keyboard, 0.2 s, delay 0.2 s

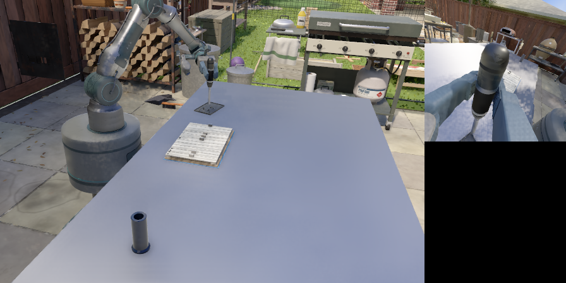R -2 463 1576, 22 26 -94, -97 0 -23, 26. Base. Camera 668, 2 45 89, 100 -4 0

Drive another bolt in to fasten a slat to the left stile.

> d9 f11 w18 q4 x26
